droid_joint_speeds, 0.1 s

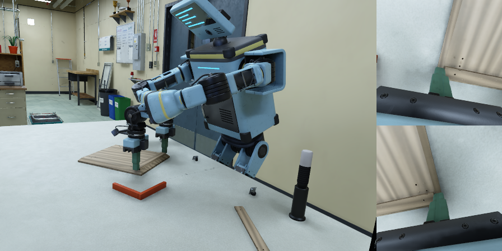R joints 86 19 -96 109 -118 85 147, 354 -26 31, 1 1 -100, -81 -58 -1, 0. L joints 101 19 -106 71 87 -69 -1, 558 123 32, -1 0 -100, -81 -59 1, 0. Torso joints 447. Base. Camera 956 1073 419, -54 -82 -20, -84 54 6

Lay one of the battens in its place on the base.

[-0.01, 0.00, 0.00, 0.00, 0.00, 0.00, 0.00, 1.00, -0.02, -0.03, 0.00, -0.05, 0.00, 0.00, -0.02, 1.00, 0.000, 0.000, 0.000, 0.00]
